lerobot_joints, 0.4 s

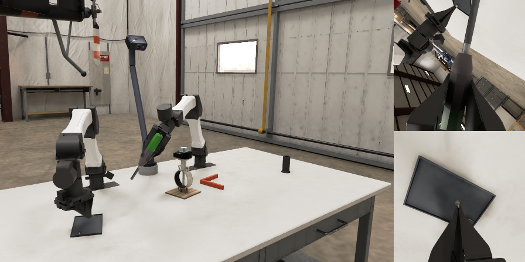R joints -30 39 70 73 86 43, 426 -466 47, 1 7 -100, 96 28 3, 1. L joints 56 29 78 4 91 35, 384 -226 203, 54 -77 -35, 56 63 -53, 30. Camera 1438 -815 511, -77 61 -17, 62 79 2
{"right_j1.pos": -30.3, "right_j2.pos": 38.9, "right_j3.pos": 69.8, "right_j4.pos": 72.6, "right_j5.pos": 86.4, "right_j6.pos": 43.5, "right_grip.pos": 2, "left_j1.pos": 56.4, "left_j2.pos": 29.1, "left_j3.pos": 77.6, "left_j4.pos": 3.6, "left_j5.pos": 91.4, "left_j6.pos": 35.1, "left_grip.pos": 40}

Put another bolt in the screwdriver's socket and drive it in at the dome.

{"right_j1.pos": -31.4, "right_j2.pos": 34.7, "right_j3.pos": 82.9, "right_j4.pos": 73.2, "right_j5.pos": 76.6, "right_j6.pos": 49.3, "right_grip.pos": 0, "left_j1.pos": 56.4, "left_j2.pos": 29.1, "left_j3.pos": 77.6, "left_j4.pos": 3.6, "left_j5.pos": 91.4, "left_j6.pos": 35.1, "left_grip.pos": 27}
